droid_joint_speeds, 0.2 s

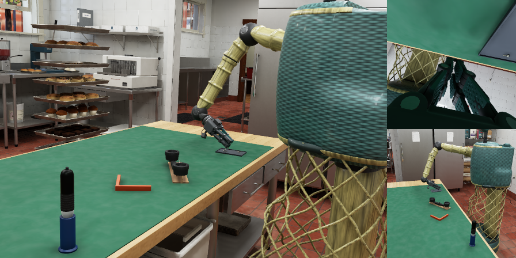R joints 104 17 18 88 -21 -79 16, 576 -235 79, -84 1 -55, 0 -100 -1, 6. Torso joints 746. Base. Camera -456 1397 523, 60 -78 -20, -78 -62 5

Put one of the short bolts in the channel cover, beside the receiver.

[0.14, -0.26, 0.05, 0.24, -0.31, 0.25, -0.07, 1.00, -0.002, 0.000, 0.000, 0.00]
